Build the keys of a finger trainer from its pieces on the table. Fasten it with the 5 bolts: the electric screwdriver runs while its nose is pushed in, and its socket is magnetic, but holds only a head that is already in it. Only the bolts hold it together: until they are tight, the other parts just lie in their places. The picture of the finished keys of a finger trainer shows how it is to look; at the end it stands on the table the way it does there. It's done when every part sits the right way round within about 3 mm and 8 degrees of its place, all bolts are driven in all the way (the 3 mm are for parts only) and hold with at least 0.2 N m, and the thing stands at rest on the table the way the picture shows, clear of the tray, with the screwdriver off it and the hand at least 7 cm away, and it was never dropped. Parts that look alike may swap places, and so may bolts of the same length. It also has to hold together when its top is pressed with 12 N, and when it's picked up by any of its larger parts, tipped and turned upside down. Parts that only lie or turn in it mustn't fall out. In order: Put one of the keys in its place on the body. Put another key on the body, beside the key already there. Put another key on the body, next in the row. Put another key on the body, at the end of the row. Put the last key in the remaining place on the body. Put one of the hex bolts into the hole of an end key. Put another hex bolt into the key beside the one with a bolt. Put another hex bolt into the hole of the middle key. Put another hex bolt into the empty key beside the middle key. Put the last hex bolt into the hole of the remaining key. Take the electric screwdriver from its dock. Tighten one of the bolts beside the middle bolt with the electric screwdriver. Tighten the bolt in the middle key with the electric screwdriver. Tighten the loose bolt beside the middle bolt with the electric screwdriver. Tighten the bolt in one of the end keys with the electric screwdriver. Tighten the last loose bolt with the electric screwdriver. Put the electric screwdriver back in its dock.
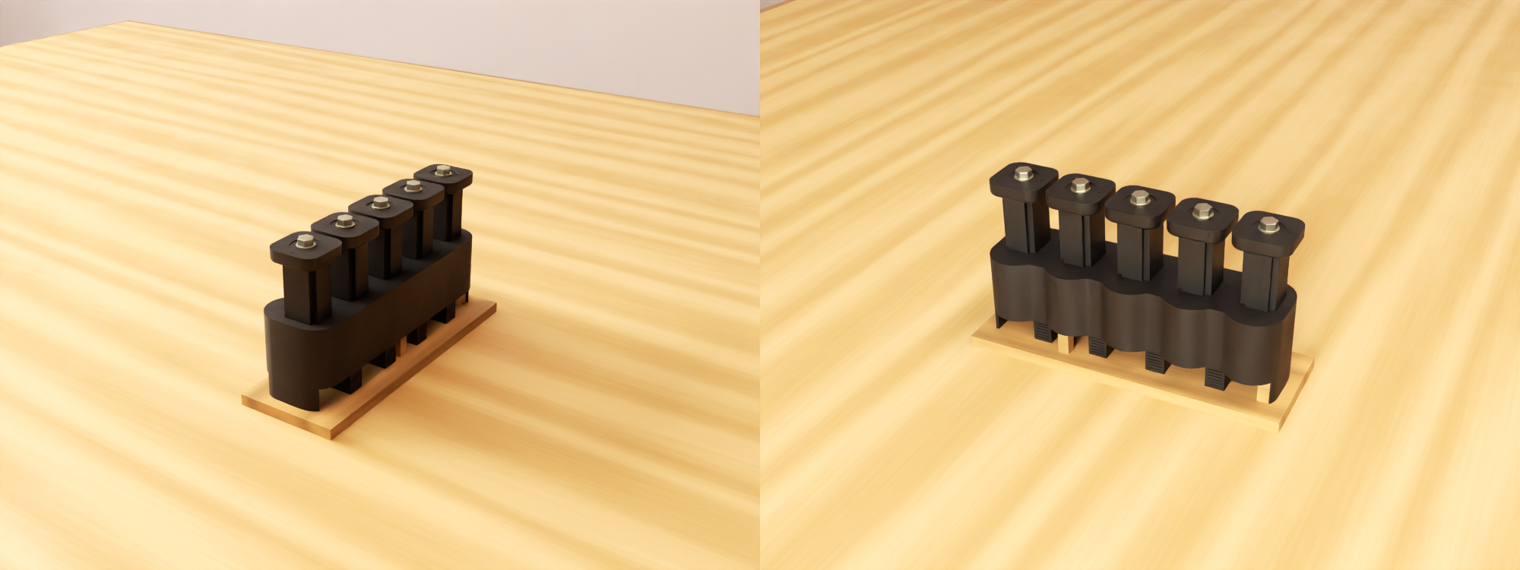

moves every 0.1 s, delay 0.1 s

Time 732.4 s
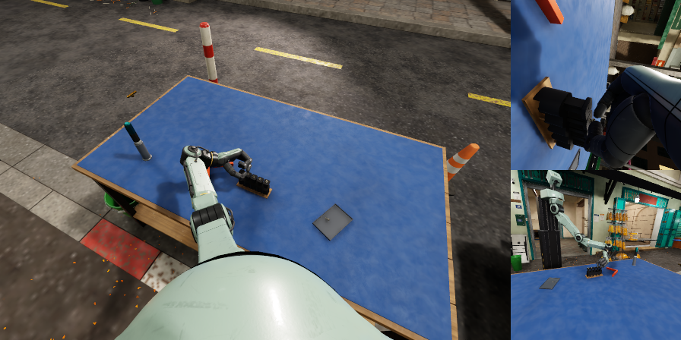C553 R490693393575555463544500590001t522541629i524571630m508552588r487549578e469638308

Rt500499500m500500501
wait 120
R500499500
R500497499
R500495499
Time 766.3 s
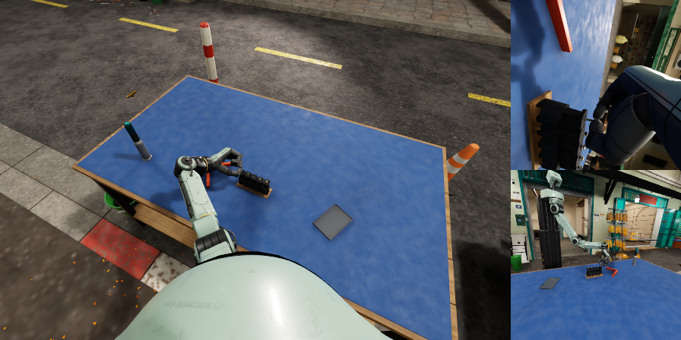C553 R483691396585553491511500599000t522545629i524568631m508552587r487549578e472649295

R501501500
hold
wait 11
R500501500
R500502500
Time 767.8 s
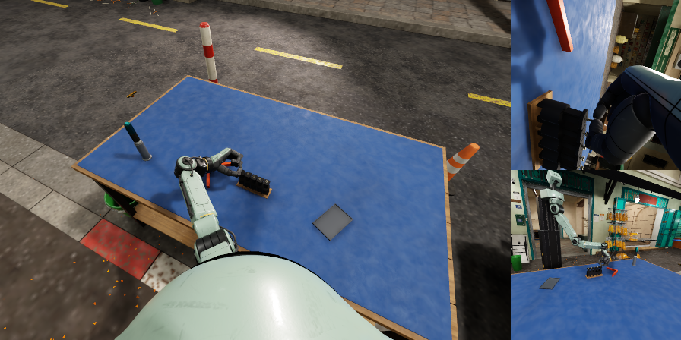C553 R483691396585553491511500599000t522545629i524568631m508552587r487549578e472649295

R500502500e500504500
hold
hold
hold
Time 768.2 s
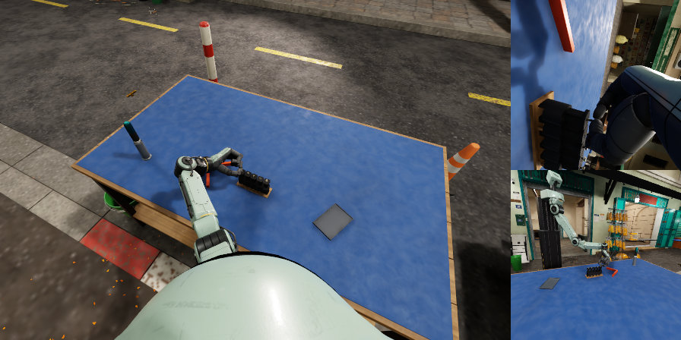C553 R483691396584553491511500599000t522545629i524568631m508552587r487549578e472649294

hold
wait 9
R500501500
hold
hold
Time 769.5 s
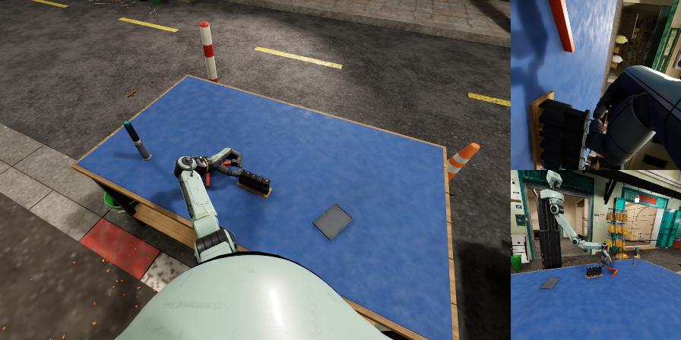C553 R483691397585553491511500599000t522545629i524568631m508552587r487549578e472649295

hold
hold
hold
hold
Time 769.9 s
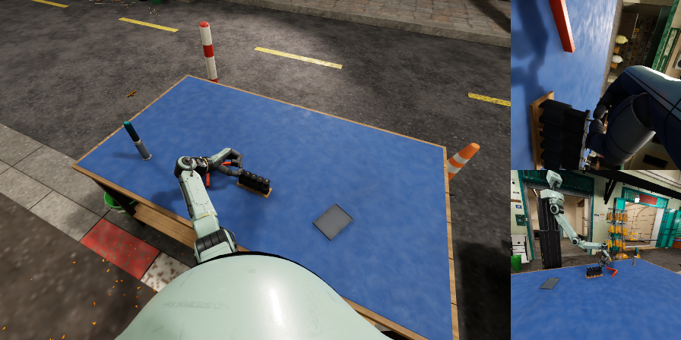C553 R483691397585553491511500599000t522545629i524568631m508552587r487549578e472649295

hold
hold
hold
hold
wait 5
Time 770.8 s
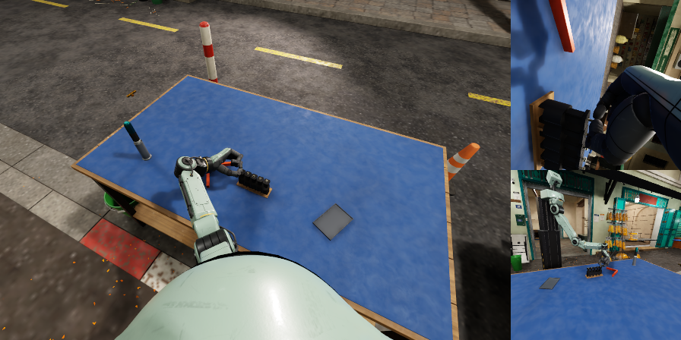C553 R483691397585553491511500599000t522545629i524568631m508552587r487549578e472649295

R500501500
R499502500
Rt500501500
R500500500t500499500i500501500
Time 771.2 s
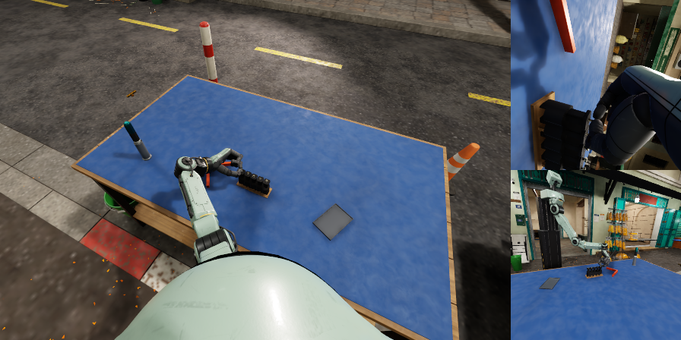C553 R483692397585553491511500599000t522545629i524568631m508552587r487549578e472649295

hold
Rt500495500i499505500m500500501r500500501
Rt500494500i499506500m500500502
Rr500500502
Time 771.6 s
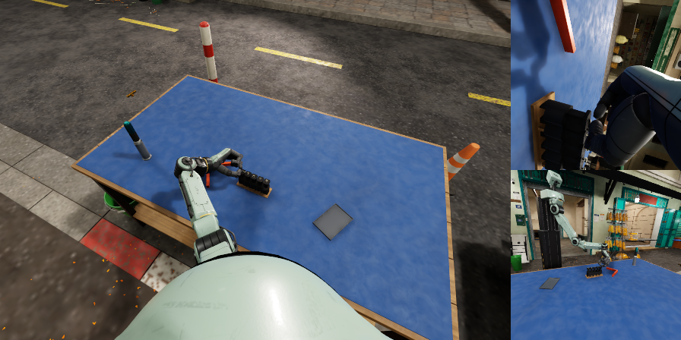C553 R483692397585553491511500599000t522543629i524570631m508552587r487549578e472649295

hold
Rm499500501
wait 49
R500498499
R501495499
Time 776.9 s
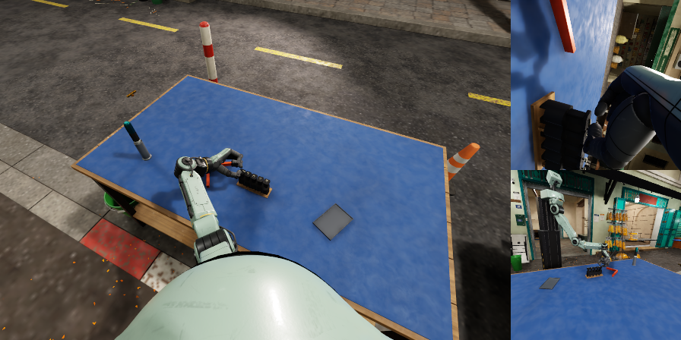C553 R483692396585553491511500599005t522539629i524574631m508552589r487549580e472649295

R501493500
R500491500
R500489500
R500487500502502502500t500501499i500499499
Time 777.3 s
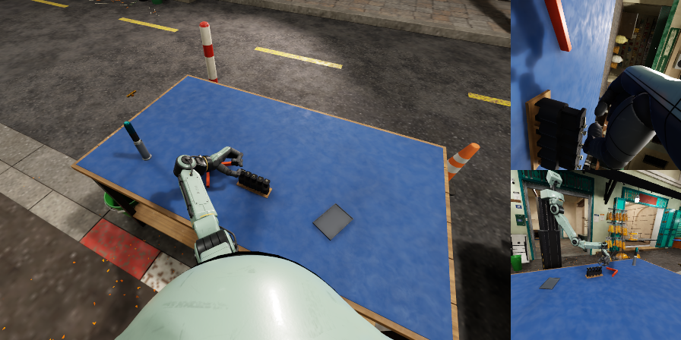C553 R483688396584553491511500599005t522539629i524574631m508552589r487549580e472650294

R501485499504504505500t501504498i501497498m500500499r500500499
R501484499506507508500t501507497i501494497m500500497r500500496
R502486497510510512500t501509496i501491496m501500496
R502489497513512516500i501493497m501500496r500500496
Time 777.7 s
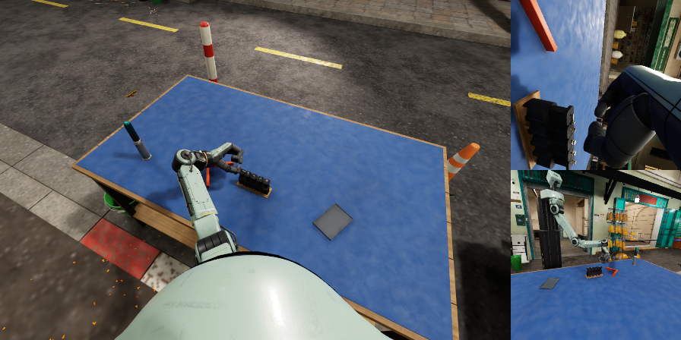C553 R483683396580559489517496598000t523542627i524571629m508552588r487549578e473650294

R502492496513513518500t501505499i501495499m500500496r500500497
R502493496514514519500t499494504i499506504m500500503r500500504
R502495495514515519500m499501504
R502497494514515518500
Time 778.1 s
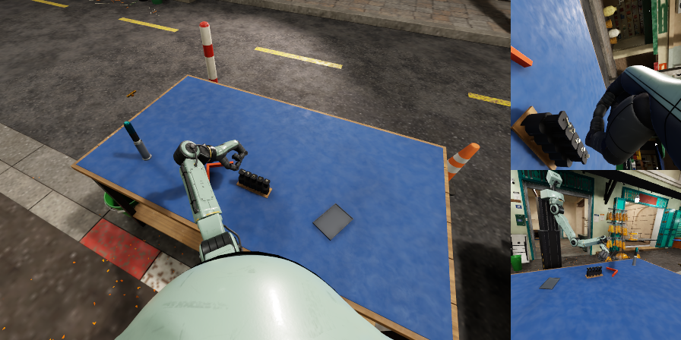C553 R483680394558581490539483591000t523548626i525566628m508552584r487549575e475651293

R503498495514515518500m500500503
R503500494514515519500
R503502494514514519500
R503503494514514519500
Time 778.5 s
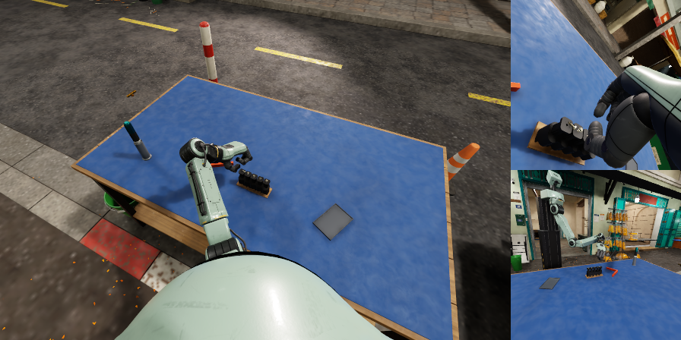C553 R483679392530595499564480574001t522542629i524571631m508552590r487549580e479654290

R503506493514514519500
R503508493514514518500
R503511494514514518500
R502514494512513516500
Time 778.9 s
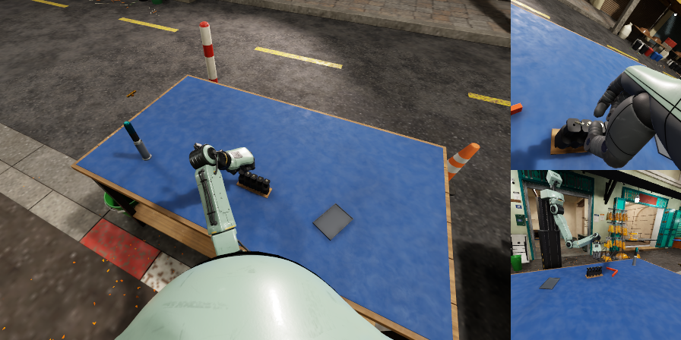C553 R483682390503598517583488555001t522542629i524572631m508552590r487549580e484658283

R502517495510511513500
R501517497507507509500
R500515498504503505500
R500511499502501502500
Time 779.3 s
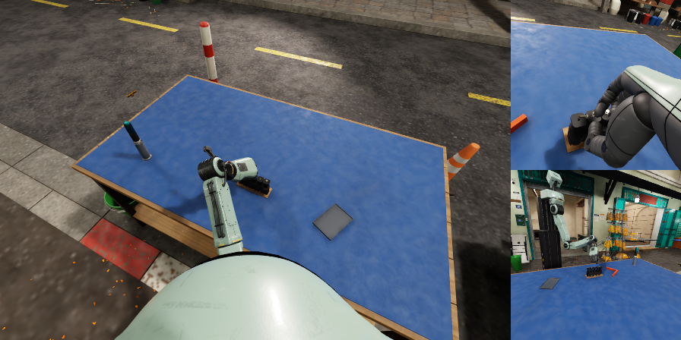C553 R483689388487593533592499539001t522542629i524572631m508552590r487549580e488662275

hold
R500501500
hold
hold
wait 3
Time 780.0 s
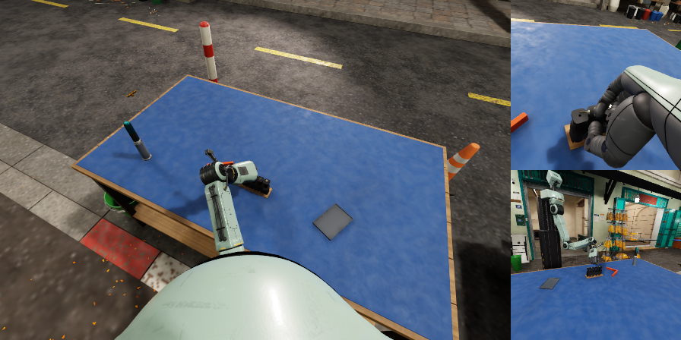C553 R483692388486593535592500539001t522542629i524572631m508552590r487549580e488662273

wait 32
R500494500
R500485500
R501483501500497500500
R503489502500491500500
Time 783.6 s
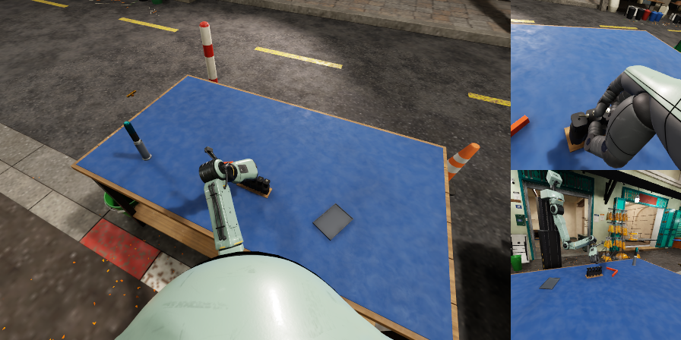C553 R483687388485593535592500539001t522542629i524572631m508552590r487549580e488662274

R505496503500486500500
R506501504500485500500
R505505503500486501500
R504508503500489501500
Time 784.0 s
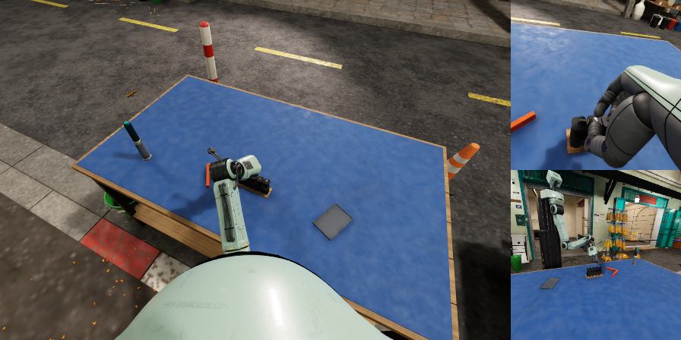C553 R485686390479593531582500557001t522542629i524572631m508552590r487549580e491663272

R504509502500492500500
R502510500501495500500
R501508499501498500500
hold
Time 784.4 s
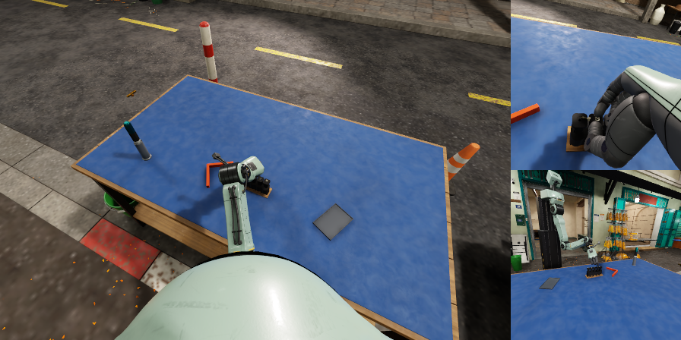C553 R486691390475593528576500566001t522542629i524572631m508552590r487549580e493663270

hold
hold
hold
R500500500
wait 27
R500501501
R500504506
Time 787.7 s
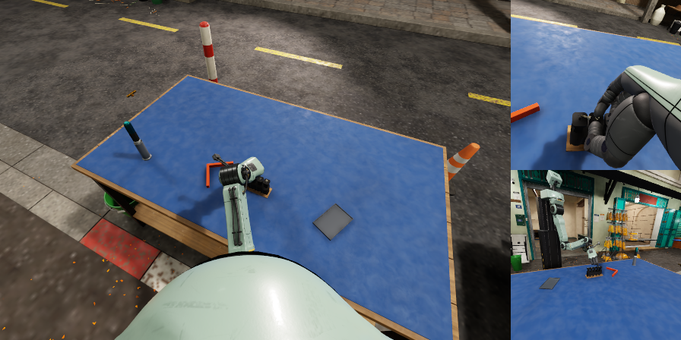C553 R486691390475593529576500566001t522542629i524572631m508552590r487549580e493664269

R500506511
R500507511
R500507508
R500505504
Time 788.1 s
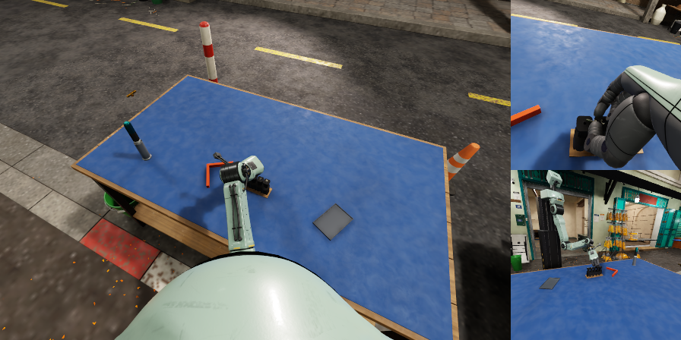C553 R486694394475593528576500566001t522542629i524572631m508552590r487549580e493663272

R500502501
R500501500
hold
hold
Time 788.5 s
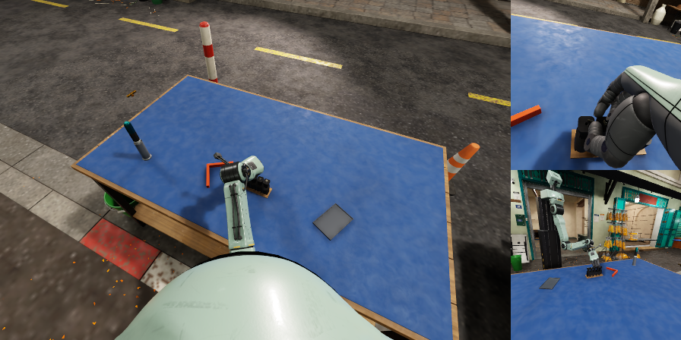C553 R486695395475593529576500565001t522542629i524572631m508552590r487549580e493663273

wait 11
R501500499
hold
R500500500
hold
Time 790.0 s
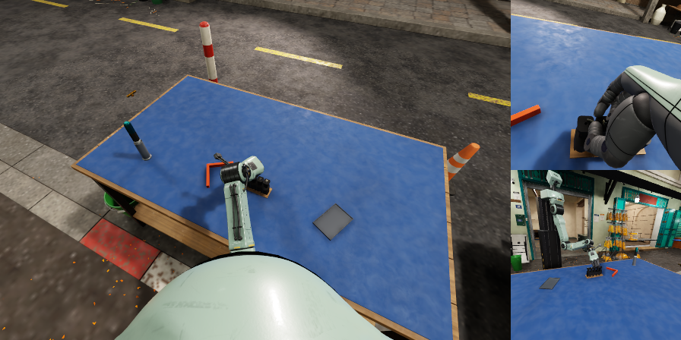C553 R486695395475593529576500565001t522542629i524572631m508552590r487549580e493663272

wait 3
Rt500504500i500497500
Rt500506500i500495500
Ri500495500
Rt500504500i500495500
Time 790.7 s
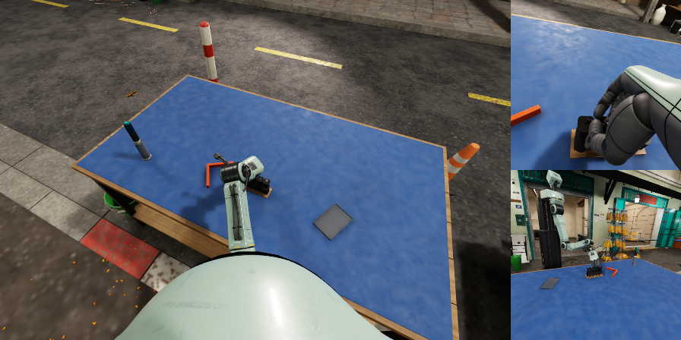C553 R486695395475593529576500566000t522546629i524568631m508552590r487549580e493663273

Rt500500499i500499499
Rt500501499i500498499m500500498r500500499
Rt501502499m500500497r500500498
Rm500500497
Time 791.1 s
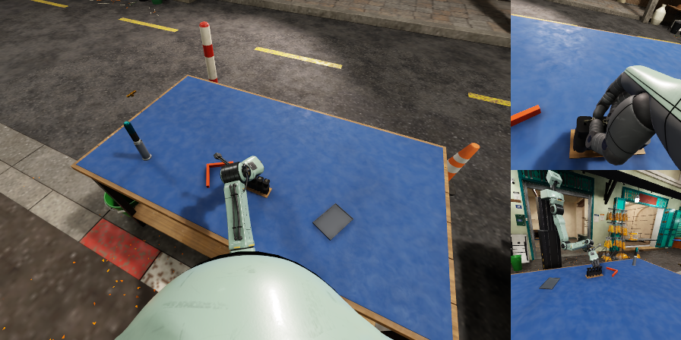C553 R486695395475592529576500566000t522546629i525566631m508552589r487549579e493663273

R500500500r500500498
Ri500499500m500500499
hold
Rm500500499
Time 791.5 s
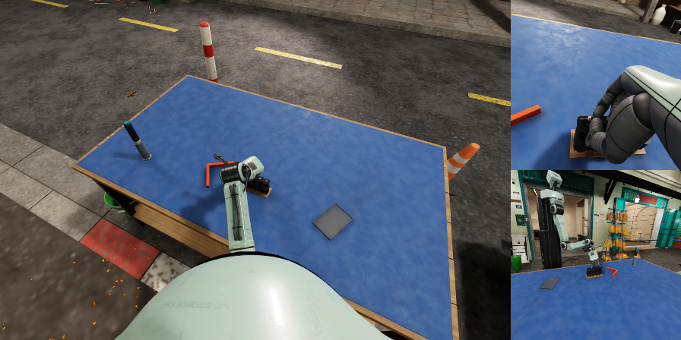C553 R486695395475593529576500566000t522547629i525565631m508552587r487549577e493663273

Rt500501499
hold
hold
hold
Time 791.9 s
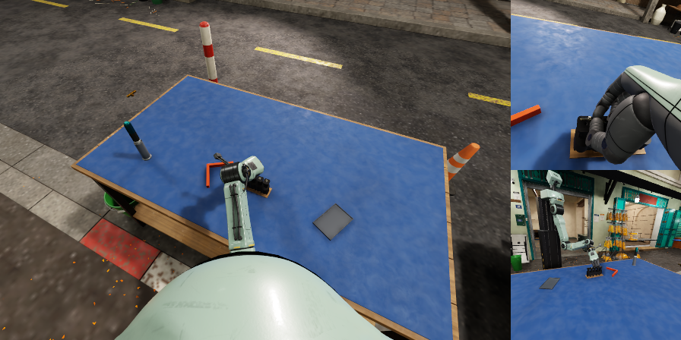C553 R486695395475593529576500565000t522548628i525565631m508552586r487549577e493663273

hold
hold
R500499499
R500498499
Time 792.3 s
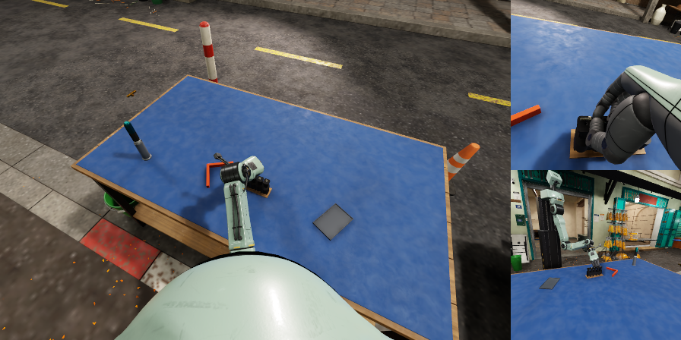C553 R486695395475593529576500565000t522548628i525565631m508552586r487549577e493663273

R500498500m500500501
R500496500
R500495500
R500494500
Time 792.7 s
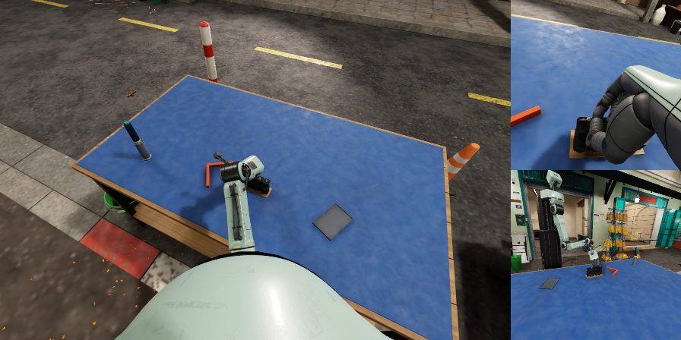C553 R486693395475593529576500566000t522548628i525565631m508552587r487549577e493663273

R500494500
R500495500
hold
Rr500500501
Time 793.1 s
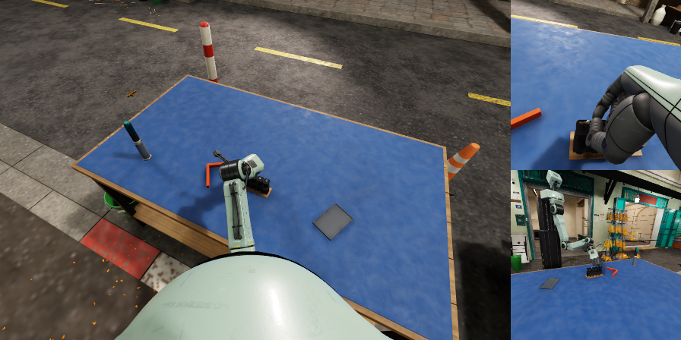C553 R486691395475593529576500566000t522548628i525565631m508552587r487549577e493662273

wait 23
Rt500499500
Rt500497500i500503500m500500501
Rt500494500i499506500m500500502r500500502
Rt500493500i499508500m500500503
hold
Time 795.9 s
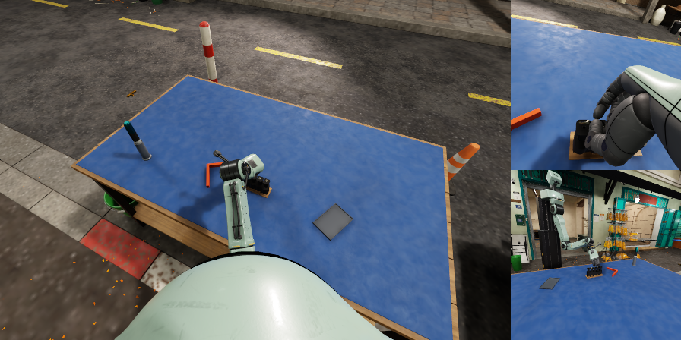C553 R486691395475593529576500566000t522544628i524569631m508552588r487549579e493662273

hold
hold
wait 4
R500497500
R500496498t500501500
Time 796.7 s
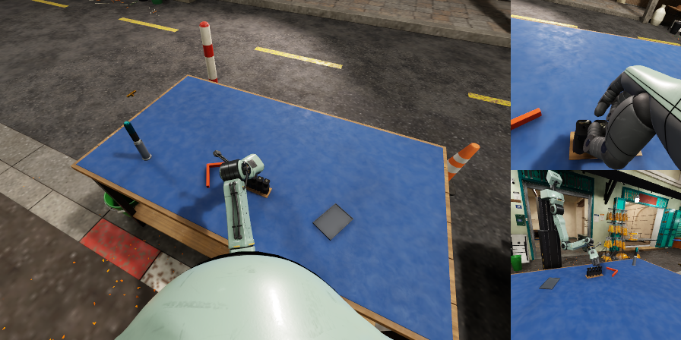C553 R486691395475593529576500566004t522540628i524573631m508552590r487549580e493662273

R500496493t500504499i500497499m500500499r500500499
R500499489t501507498i501494498m500500496r500500497
R500501490t501509496i502492496r500500496
R501503493t500498501i500501501m500500501r500500501
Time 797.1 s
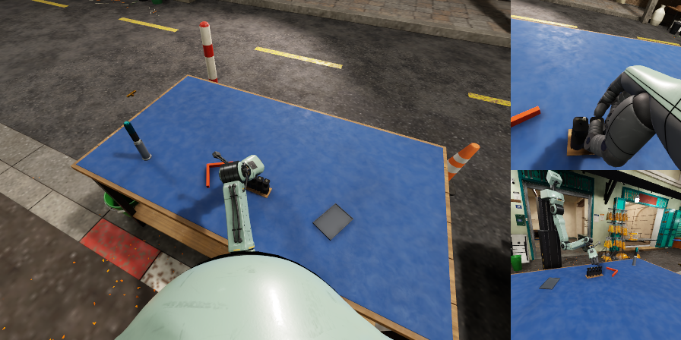C553 R486690391475592529576500565000t523545627i525569629m508552587r487549578e493663271

hold
R500501500
hold
hold
